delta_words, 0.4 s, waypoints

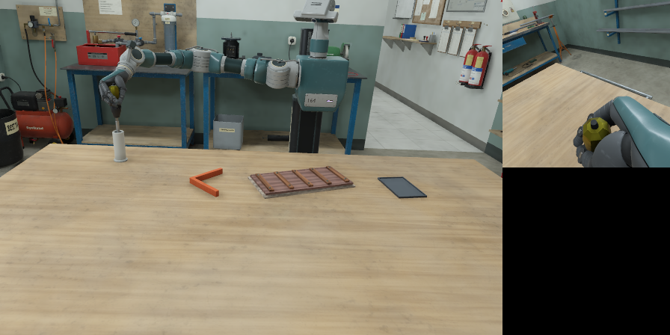R -441 308 1268, 40 66 -63, -86 4 -51, 0, tips 15 40 121, 24 48 123, 6 50 123, -10 44 55, -22 42 51. Base. Camera 527, 2 38 92, 100 -4 0

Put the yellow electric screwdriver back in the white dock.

R right 1 down 10 tipaway 0t499530485i496490496m498484489r500499501l501499500 B500500500
